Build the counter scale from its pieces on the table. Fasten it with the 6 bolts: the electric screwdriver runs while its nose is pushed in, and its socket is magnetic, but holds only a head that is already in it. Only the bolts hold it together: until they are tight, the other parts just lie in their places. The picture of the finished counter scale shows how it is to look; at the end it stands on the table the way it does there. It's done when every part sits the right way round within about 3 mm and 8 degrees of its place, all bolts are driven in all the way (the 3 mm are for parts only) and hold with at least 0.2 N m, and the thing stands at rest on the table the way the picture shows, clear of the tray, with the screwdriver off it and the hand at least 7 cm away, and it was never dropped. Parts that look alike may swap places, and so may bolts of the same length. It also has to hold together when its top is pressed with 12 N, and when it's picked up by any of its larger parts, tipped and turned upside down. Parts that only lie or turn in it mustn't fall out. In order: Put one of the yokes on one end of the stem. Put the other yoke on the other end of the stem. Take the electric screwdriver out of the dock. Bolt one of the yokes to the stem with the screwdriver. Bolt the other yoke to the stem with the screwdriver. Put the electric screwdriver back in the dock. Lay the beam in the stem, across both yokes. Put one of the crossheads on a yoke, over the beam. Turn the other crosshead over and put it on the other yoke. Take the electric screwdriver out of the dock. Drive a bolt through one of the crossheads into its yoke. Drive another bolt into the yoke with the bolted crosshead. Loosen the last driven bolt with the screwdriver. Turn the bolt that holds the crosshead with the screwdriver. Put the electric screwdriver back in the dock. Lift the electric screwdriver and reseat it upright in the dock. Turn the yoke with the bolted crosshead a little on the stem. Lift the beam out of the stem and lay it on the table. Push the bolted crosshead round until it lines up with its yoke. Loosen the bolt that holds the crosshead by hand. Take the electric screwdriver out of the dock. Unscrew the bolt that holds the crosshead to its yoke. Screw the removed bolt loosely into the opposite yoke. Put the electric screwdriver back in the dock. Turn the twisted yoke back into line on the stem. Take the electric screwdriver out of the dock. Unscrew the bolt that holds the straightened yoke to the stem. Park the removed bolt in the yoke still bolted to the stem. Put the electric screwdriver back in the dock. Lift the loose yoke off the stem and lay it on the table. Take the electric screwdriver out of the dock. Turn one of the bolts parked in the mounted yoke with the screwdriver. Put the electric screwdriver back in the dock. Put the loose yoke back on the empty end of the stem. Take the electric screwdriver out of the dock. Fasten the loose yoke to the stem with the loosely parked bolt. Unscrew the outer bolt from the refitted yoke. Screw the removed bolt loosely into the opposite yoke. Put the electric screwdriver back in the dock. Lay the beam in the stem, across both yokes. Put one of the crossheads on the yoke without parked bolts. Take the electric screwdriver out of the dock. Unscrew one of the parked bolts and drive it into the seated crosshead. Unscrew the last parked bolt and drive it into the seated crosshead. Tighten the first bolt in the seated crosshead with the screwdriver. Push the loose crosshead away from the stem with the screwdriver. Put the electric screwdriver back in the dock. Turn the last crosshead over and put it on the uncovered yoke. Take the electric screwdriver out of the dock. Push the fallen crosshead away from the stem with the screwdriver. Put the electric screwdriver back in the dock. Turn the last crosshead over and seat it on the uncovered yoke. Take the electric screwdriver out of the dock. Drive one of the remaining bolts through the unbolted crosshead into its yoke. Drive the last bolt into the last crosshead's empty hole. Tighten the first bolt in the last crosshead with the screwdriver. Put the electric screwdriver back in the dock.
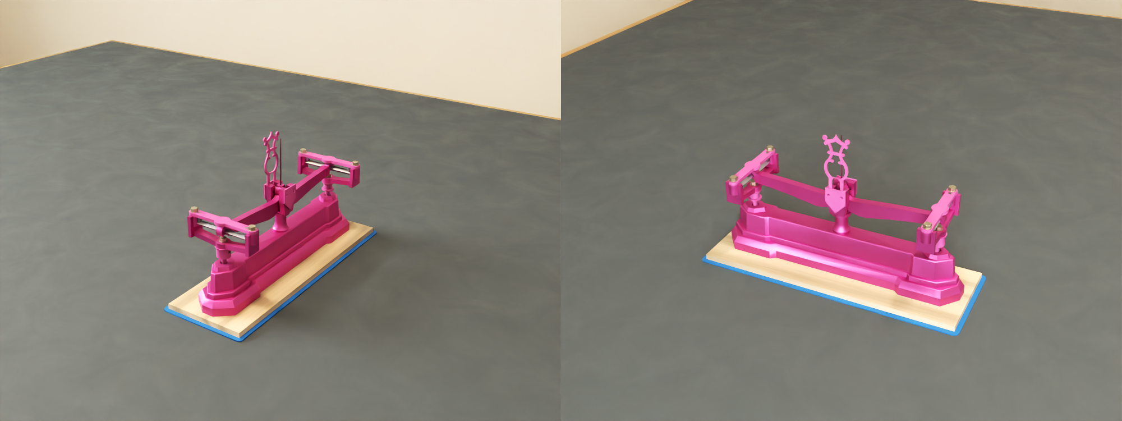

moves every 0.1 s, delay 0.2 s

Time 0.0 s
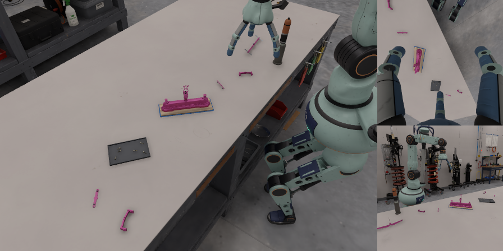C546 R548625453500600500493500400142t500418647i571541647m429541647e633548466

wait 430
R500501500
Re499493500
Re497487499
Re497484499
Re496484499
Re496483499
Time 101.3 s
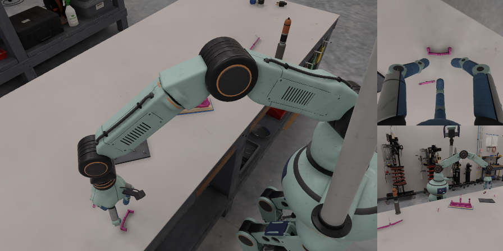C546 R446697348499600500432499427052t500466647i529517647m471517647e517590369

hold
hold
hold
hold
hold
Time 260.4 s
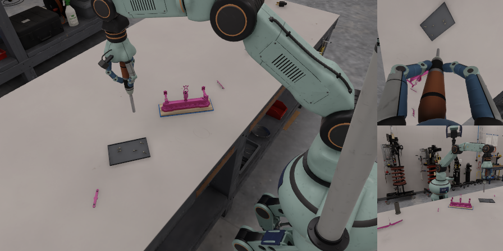C546 R443649434501600499427501568022t500473645i512506643m485507643e524578404

R487505483500487500500t499529485
R493504490500492500500t499530484
Rt499530484
R500499499t499530484
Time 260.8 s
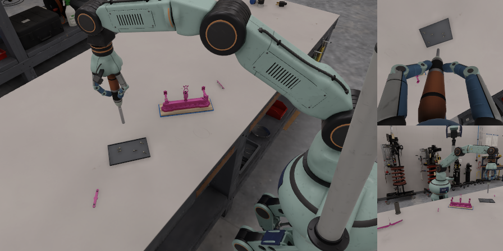C546 R437652426500600500414500551022t500473645i512506643m485507643e520582401

Rt499529484
Rt499529484
Rt499530484
Rt499530484
Rt499529484
Rt499529484
Rt499530484 B500505500
Rt499530484 B499512499
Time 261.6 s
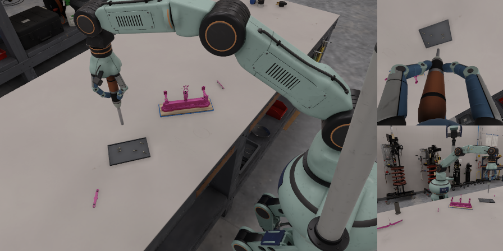C546 R437652426500600500413500550022t500473645i512506643m485507643e520583400

Rt499529484 B499519499
Rt499529484 B499522499
Rt499530484 B499520499
Rt499530484 B499512500
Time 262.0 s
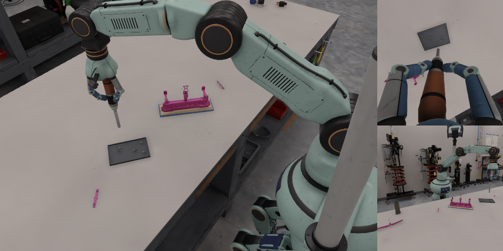C546 R433652420500600500414500550022t500473645i512506643m485507643e516583394

Rt499529484
Rt499529484
R501499502t499530484
Rt499530484
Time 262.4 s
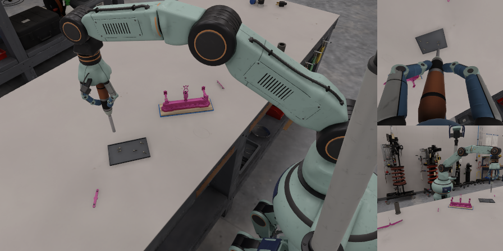C546 R431652417500600500414500550022t500473645i512506643m485507643e514583391

Rt499529484
Rt499529484
Rt499529484
Rt499530484
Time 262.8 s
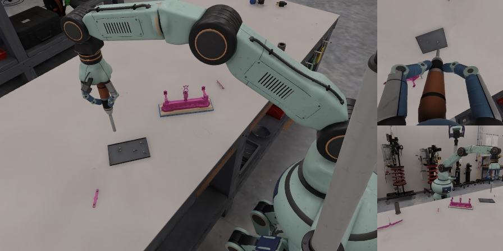C546 R431652418500600500414500550022t500473645i512506643m485507643e514583392

Rt499530484
Rt499529484
Rt499529484
Rt499529484
Rt499530484
R500500500t499530484
R500504500t499529484i487492491
R500509500t499529484
R500516501t499529484
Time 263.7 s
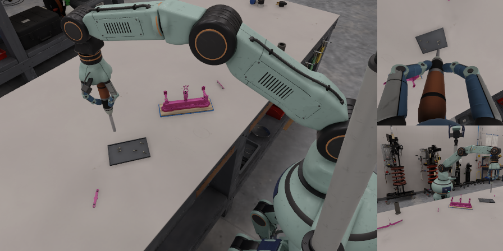C546 R431653418500600500414500550022t500473645i512506643m485507643e514583392

R501522501t499529484
R501524501t499530484
R500522501t499530484
R500516501t499529484
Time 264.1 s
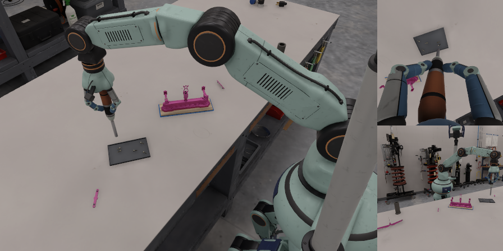C546 R431662418500600500414500550022t500473645i512506643m485507643e513585392

R501509501t499529484
R501503500t499529484
Rt499529485
Rt499529485
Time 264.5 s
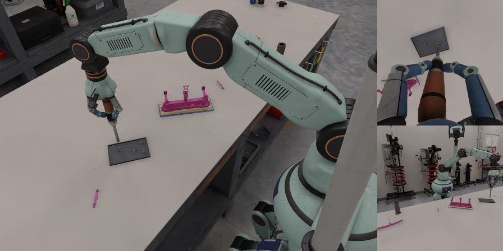C546 R431668418500600500414500550022t500473645i512506643m485507643e513586393

Rt499529485
Rt499530484
Rt499530484
Rt499529484
Rt499529484
Rt499529485i487493492
Rt499529485
Rt499530484
Rt499530484
Rt499529484
Rt499529485
Rt499529484
Rt499530484
Rt499530484
Rt499529484
Rt499529485
Rt499529484
Rt499530484
Rt499530484
Rt499529484
Rt499529485
Rt499529484
Rt499530484
Rt499530484
Rt499529484
Rt499529485
Rt499529484
Rt499530484
R500500500t499530484
R500504500t499529484
R500509500t499529485
R500513499t499529484
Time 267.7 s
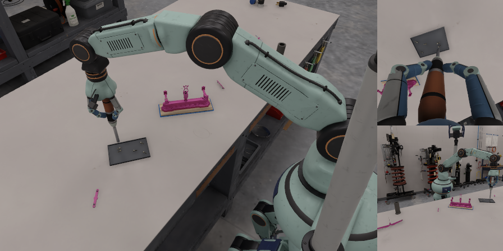C546 R431668418500600500414500550022t500473645i512506643m485507643e513586393

R501514498t499530484
R500510499t499530484
R500506500t499529484
R501504500t499529485
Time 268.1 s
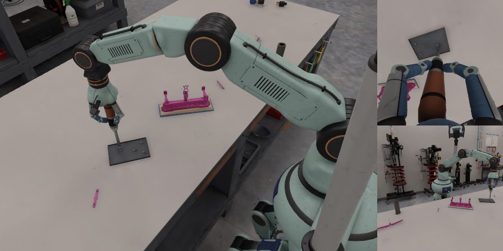C546 R431674418500600500414500550022t500473645i512506643m485507643e512588393

R501503500t499529484
R500501500t499530484
R500501500t499530484
Rt499529484
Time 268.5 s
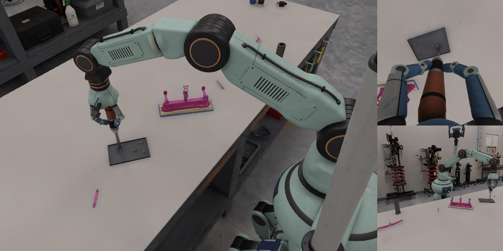C546 R431676418500600500414500550022t500473645i512506643m485507643e511589393

Rt498529485m525475475
Rt499529485
Rt499530484m525474474
Rt499530484
Rt499529484
Rt499529485m525474475
R499500500500501500500t499529485
R498500500500505500500t499529484m525474474
R496500501500511500500t499529484
R492500502500520500500t499529484
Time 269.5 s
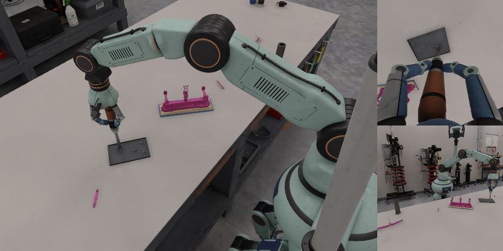C546 R431676418500600500414500552022t500473645i512506643m485507643e511589393

R488500503500527500500t499529485
R488500504500526500500t499529485
R489500505500521501500t499529484
R492500506500511501500t499529484
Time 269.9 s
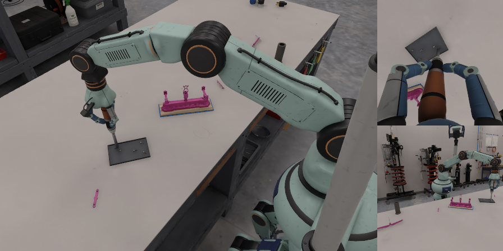C546 R428676419500600500431500573022t500473645i512506643m485507643e509594393

R494500506500503500500t499529485
R495500505t499529485
R496500503t499529484
R497499502t498529485
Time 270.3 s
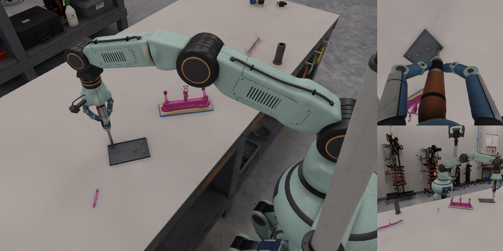C546 R424676421500600500447501585022t500473645i512506643m485507643e506603395

R498498501t498529485
R500496500t498528485m526474473
R501492499t498529485
R503486498t499530484m525474474
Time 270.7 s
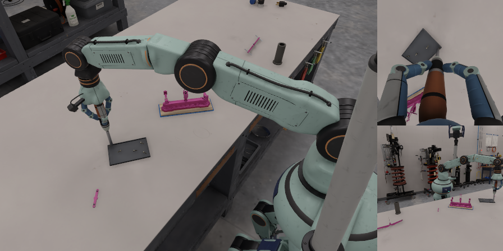C546 R423676422500600499447501585022t500473645i512506643m485507643e505605395

R505481498t499530484
R505482499t499529484
R503486499t498529484i487492491
Rt499529484
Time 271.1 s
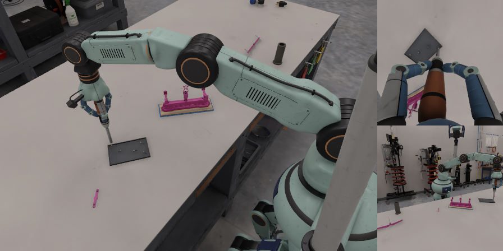C546 R424671421500600500447500585022t500473645i512507643m485507643e507600394

R500497500t499529484
Rt499529485
R501499500t499529485
Rt499529485
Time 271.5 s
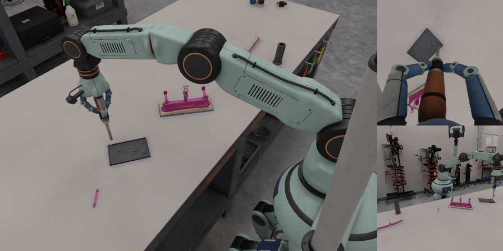C546 R425667421500600500447500585022t500473645i512506643m485507643e508598394

Rt499529485
Rt499529485
Rt499529485
Rt499529485
Rt499529485
Rt499529485
Rt499529485
Rt499529485
Rt499529485
Rt499529485
Rt499529485
Rt499529485
Rt499529485
Rt499529485
Rt499529485
Rt499529485
Rt499529485
Rt499529485
Rt499529485
Rt499529485
Rt499529485
Rt499529485
Rt499529485
Rt499529485
Rt499529485
Rt499529485
Rt499529485
Rt499529485
Rt499529485
Rt499529485
Rt499529485
Rt499529485
R502497504497499502500t499529485
R504495508494497503500t499529485
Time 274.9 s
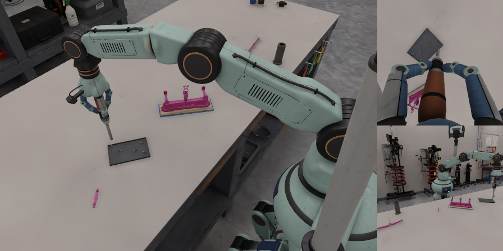C546 R425667421500600500447500585022t500473645i512506643m485507643e508597394

R508492515490494507500t499529484
R513492521485491511500t499529485
R518491527481490514500t499529484m526474473
R521492532478489518500t499529484
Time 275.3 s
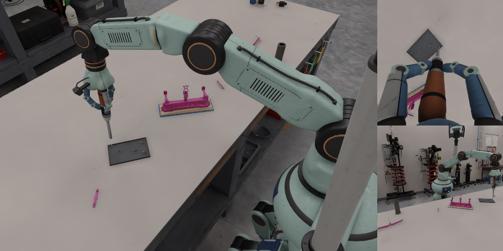C546 R428665426491598484439507579022t500473645i512506643m485507643e513592401

R523496531478490522500t499529485
R525502528479492524500t499529485
R528510523480496526500t499529485m525474474
R530517518482501527500t499529485
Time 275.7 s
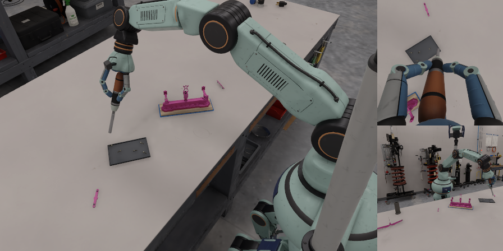C546 R436663437470584455427510567022t500473645i512506643m485507643e521589413

R532524512484506527500t499529485
R534529504486510526500t499530484
R533532493490515524500t499530484
R531534485494520521500t499529484
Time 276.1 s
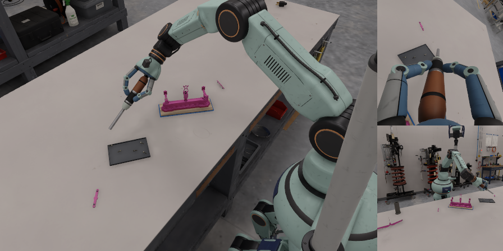C546 R448670443440552439428498569022t500473645i512506642m485507643e532589426

R527533477502522517500t499529485m525475475
R523530471509523512500t499530484
R518527467516521507500t499530484m525475474
R512523467522518502500t499530484
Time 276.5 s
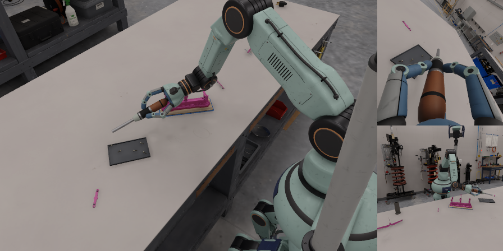C546 R461686435410526466460479589022t500473645i512507642m485507643e536589429

R506518472524514499500t499530484i487492492m525475475
R502514476523509497500t499529485m524475476
R501509483518506496500t499529484
R500504490512503497500t499529484m525475474
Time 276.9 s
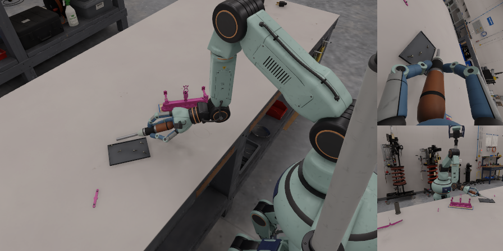C546 R464695423405532496479449583022t500473645i512506642m485507643e528588420

R499501496506501499500t499529485
R499500499t498529485
R500499500500500500500t498529485m525475475
R500499500t498529485
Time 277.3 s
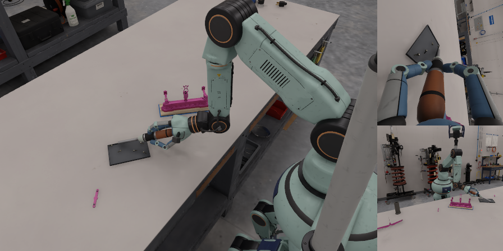C546 R465696421406535503480440578022t500473645i512506642m485507642e525587417

Rt498529485
Rt498529485m525475474
Rt498529485
Rt498529485
Rt498529485m525475475
Rt498529485
Rt498529485
Rt498529485
Rt498529485
Rt498529485
Rt498529485
Rt498529485
Rt498529485
Rt498529485
Rt498529485i488492492
Rt498529485
Rt498529485m525475474
Rt498529485
Rt498529485
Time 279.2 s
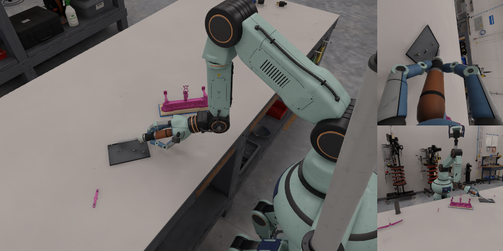C546 R464696421406535503480440578022t500473645i512506642m485507642e525587417

Rt498529485
Rt498529485
Rt498529485
Rt498529485
R498501499t498529485
R496502497t498529485
R493503496t498529485m525475475
R491504496t499529485
R491504498t499529485
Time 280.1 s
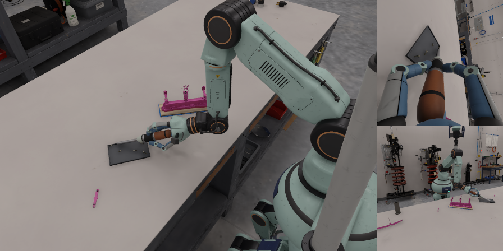C546 R462697420406535503480440577022t500473645i512506642m485507642e524588416

R493502500t499529485
R494501501t499529485
R495501500t499529485m525475474
R496500500499501500500t499529485
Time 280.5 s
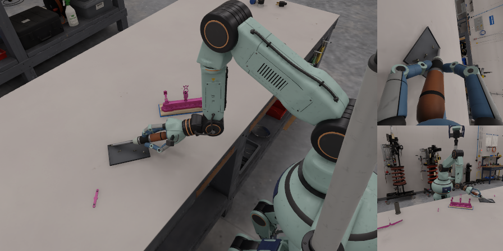C546 R459698419406535503480440578022t500473645i512506642m485507642e522590415

R496499500498501500500t499529485
R497500500490504501500t498528485
R498501501479508502500t499528485m524475475
R498502501472510502500t499528485m525475475
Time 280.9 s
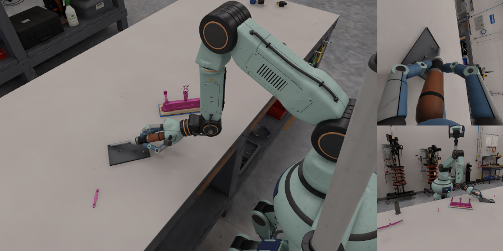C546 R458699419406535503483446582022t500473645i512506642m485507642e521590414

R499501502468512502500t499528485i488493493
R499502502466513503500t499529485
R499503501466513503500t499529485
R499503501466513503500t499529485m524475476
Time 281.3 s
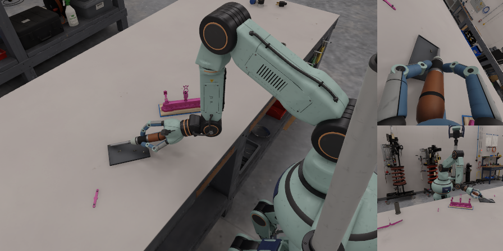C546 R458699420406534503497482598022t500473645i512506642m486507642e521591415

R499502501466513503500t499529485
R499503501466513502500t499529485
R499503501466513502500t499529485m523475477
R499503500465513503500t499529485m524475476
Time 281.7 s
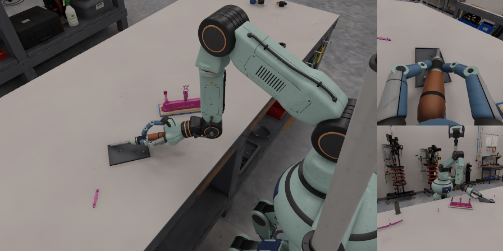C546 R458700420405532504517539591022t500473645i512506642m485507642e521593415

R498503499466513503500t499529485
R498502499466513502500t499529484m523475477
R499502498466513502500t499529484
R499502498466513502500t499529484
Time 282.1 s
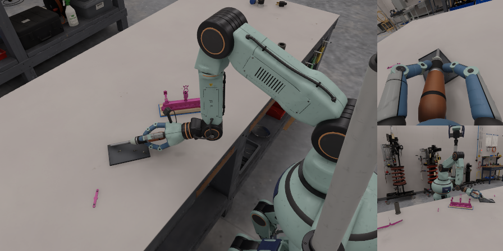C546 R458701420405531505528575560022t500473645i512506642m485507642e520595415

R498502498465513503500t499529485i487492492m522475478
R498502498466513503500t499529485
R498501497466513502500t499529485
R498500497468512502500t499529485
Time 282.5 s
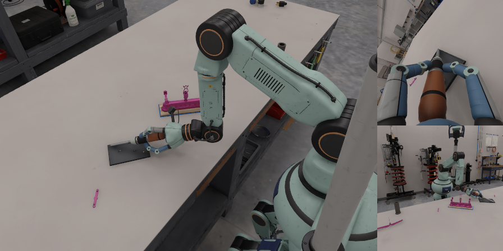C546 R459702419405531507532595503022t500473645i512507643m485507642e519595414

R498499498471511502500t499529485m523475478
R500498498480507501500t499529485
R503496497490504501500t499529484
R506493497496502501500t499530484m524475476
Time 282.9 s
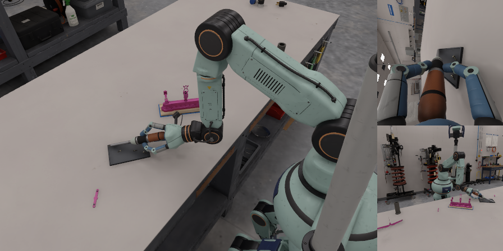C546 R459701418406532508527589462022t500473645i512507643m485507642e518595413

R508488499498500501500t499529484m525475475
R507478507495495503500t499529484m524475476
R505468515490490506500t499529484
R502460524489485508500t499530484
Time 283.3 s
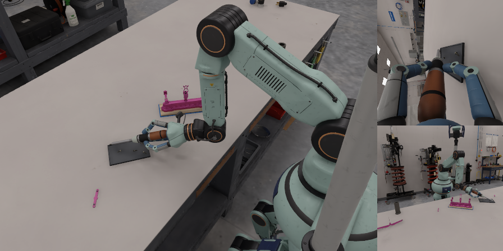C546 R461696418405531504526585455022t500473645i512507643m485507642e522590415

R499455529490480508500t499530484
R495455532495476505500t499530484m523475477
R490456533502474502500t499530484
R486457531509473499500t499530484
